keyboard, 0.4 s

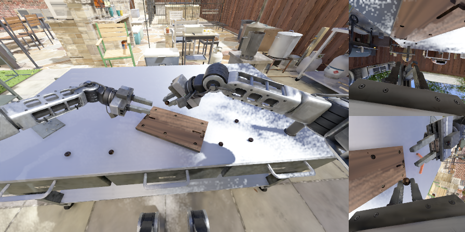R -24 289 374, -65 66 37, -67 -73 14, 19. L -102 297 347, 95 30 -6, 10 -10 99, 33. Base. Head -2 45. Camera 451, 0 71 71, 100 0 0

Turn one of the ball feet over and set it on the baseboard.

R> d28 f48 w38 k11 e14 l24 x5 L> a47 f19 s31 i7 e1 j26
